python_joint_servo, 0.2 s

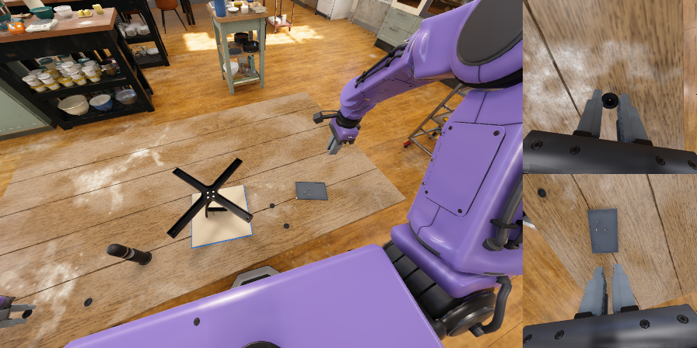R joints 153 6 -19 109 19 -51 91, 461 -379 282, 1 0 -100, 98 -17 1, 13. L joints 146 124 38 73 -87 -97 63, 260 712 58, 1 1 -100, -94 35 0, 23. Torso joints 809. Base. Camera 118 -18 753, 54 -15 -83, -27 -96 0
right.servo_j([2.678, 0.100, -0.325, 1.899, 0.325, -0.897, 1.581])
right.gripper.move(0.013)
left.servo_j([2.547, 2.165, 0.667, 1.272, -1.519, -1.695, 1.108])
left.gripper.move(0.023)
torso.move(0.809)
base.move(0.000, 0.000, 0.000)

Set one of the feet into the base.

right.servo_j([2.678, 0.100, -0.324, 1.898, 0.325, -0.898, 1.582])
left.servo_j([2.485, 2.143, 0.685, 1.492, -1.448, -1.794, 1.301])
left.gripper.move(0.000)
